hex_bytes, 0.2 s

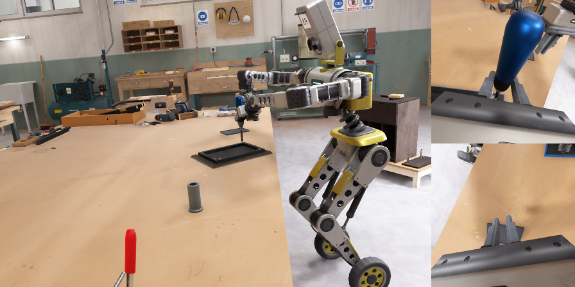R 138 397 2056, 0 100 0, -73 0 -69, 14. L 92 376 1848, -37 50 78, 90 0 43, 34. Base. Camera 521, -2 26 97, 100 8 0

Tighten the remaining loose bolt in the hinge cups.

800800800800800800DEA7CC803825800800800C71800800800
